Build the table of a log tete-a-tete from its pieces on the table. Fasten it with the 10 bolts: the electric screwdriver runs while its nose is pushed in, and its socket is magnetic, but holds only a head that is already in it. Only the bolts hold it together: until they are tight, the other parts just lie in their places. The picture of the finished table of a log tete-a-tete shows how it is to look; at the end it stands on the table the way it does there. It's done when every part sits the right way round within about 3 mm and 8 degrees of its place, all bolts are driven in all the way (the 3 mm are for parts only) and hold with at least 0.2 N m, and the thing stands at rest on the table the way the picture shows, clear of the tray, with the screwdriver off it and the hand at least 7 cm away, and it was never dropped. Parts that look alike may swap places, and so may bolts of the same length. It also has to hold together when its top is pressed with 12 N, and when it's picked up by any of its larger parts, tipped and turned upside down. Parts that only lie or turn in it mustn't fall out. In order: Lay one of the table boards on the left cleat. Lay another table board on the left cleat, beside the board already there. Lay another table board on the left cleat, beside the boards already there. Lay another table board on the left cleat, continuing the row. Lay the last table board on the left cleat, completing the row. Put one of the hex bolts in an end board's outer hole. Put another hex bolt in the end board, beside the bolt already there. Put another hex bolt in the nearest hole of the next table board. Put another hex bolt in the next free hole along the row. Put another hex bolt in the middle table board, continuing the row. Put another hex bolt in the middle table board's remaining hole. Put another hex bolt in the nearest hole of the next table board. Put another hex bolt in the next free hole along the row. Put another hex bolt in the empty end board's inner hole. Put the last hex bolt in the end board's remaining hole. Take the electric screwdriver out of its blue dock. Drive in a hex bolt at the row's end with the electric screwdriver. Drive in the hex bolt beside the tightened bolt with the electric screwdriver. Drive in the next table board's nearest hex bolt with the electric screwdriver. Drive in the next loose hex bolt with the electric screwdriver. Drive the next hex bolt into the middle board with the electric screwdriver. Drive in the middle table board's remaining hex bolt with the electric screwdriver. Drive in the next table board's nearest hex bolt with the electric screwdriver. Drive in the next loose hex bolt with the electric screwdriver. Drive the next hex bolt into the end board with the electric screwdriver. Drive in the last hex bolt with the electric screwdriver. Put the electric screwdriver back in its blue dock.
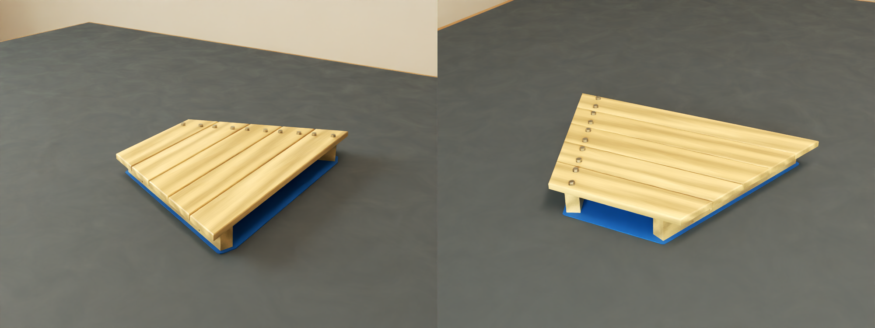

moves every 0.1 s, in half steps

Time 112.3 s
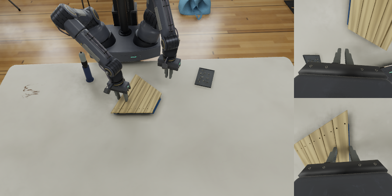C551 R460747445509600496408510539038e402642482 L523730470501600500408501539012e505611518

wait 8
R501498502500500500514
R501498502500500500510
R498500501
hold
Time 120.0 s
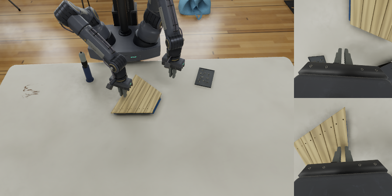C551 R461740448501600500410501543012e406638484 L529730472500600500415500553008e511611518

R531448487502542495500 L584508529500554500500
R542460486503556492497 L589510529500558500500
R547470483504568491500 L591510530500560500500
R550474479506572490500 L590508528500558500500
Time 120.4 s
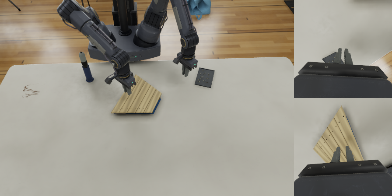C551 R469731444506600501434503575017e410636486 L549733477500600500444500583009e525613520

R550472479506572490500 L593506529500558500500
R546474481507568492500 L594506531499560498500
R540476486508558494500 L591506530499560498500
R529484490506540495500 L589506529500560500500
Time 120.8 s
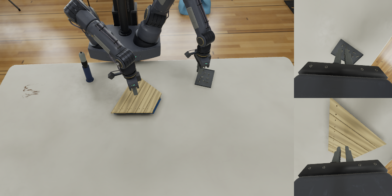C551 R479727440512599501473502596014e418637486 L567734482500600500479500598009e537616522

R517490494503524496500 L587508530500558500500
R505496497501512497500 L579506528500552500500
R500498500 L570504523500546500500
L548502516499534498500
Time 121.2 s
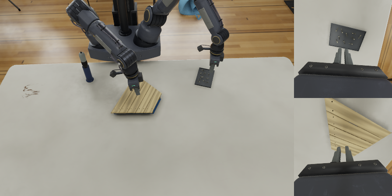C551 R482725438515599501490500599014e419638486 L587736488499600500523500597009e546620523

L528500511499520498500
L514498506500510500500
hold
hold
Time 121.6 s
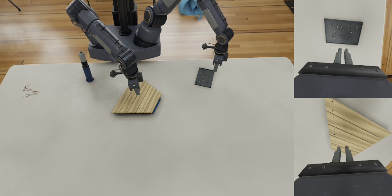C551 R482725438515599501490500599014e419638486 L591737489499600500533500595009e548622523

hold
hold
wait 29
L496500502499494498500
L494506501499486498500
